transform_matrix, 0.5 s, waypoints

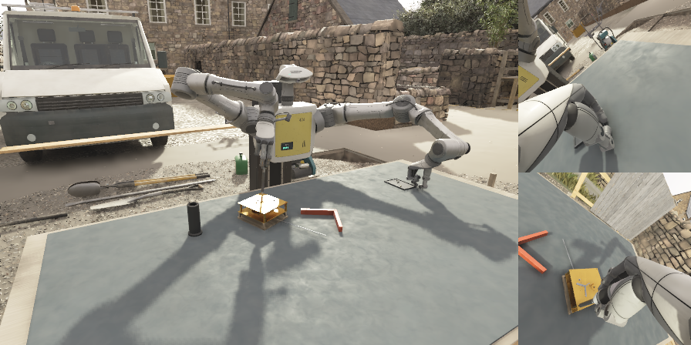R 466 -356 185, -7 -14 -99, 88 -48 0, 21, tips 16 32 133, 26 70 134, 8 69 134, -11 46 61. L 613 345 6, 0 0 -100, 99 -11 0, 0, tips 18 -38 123, 19 -63 124, 7 -47 80, -11 -44 71. Base. Camera 1468 -893 549, -84 43 -33, 46 89 -1
right matrix: 0.478 0.875 -0.075 0.466 0.864 -0.483 -0.138 -0.356 -0.157 0.001 -0.988 0.185; gripper: 0.021; thumb: 0.016 0.032 0.133; index: 0.026 0.070 0.134; middle: 0.008 0.069 0.134; ring: -0.011 0.046 0.061
left matrix: 0.107 0.994 0.001 0.613 0.994 -0.107 0.002 0.345 0.002 0.001 -1.000 0.006; gripper: 0.000; thumb: 0.018 -0.038 0.123; index: 0.019 -0.063 0.124; middle: 0.007 -0.047 0.080; ring: -0.011 -0.044 0.071
base: 0.000 0.000 0.000

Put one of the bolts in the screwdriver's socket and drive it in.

right matrix: 0.476 0.876 -0.080 0.466 0.866 -0.483 -0.132 -0.354 -0.154 -0.007 -0.988 0.183; gripper: 0.006; thumb: 0.006 0.057 0.124; index: 0.024 0.058 0.130; middle: 0.007 0.063 0.132
left matrix: 0.106 0.994 0.002 0.613 0.994 -0.106 0.001 0.344 0.001 0.002 -1.000 0.005; gripper: 0.001; index: 0.019 -0.063 0.123
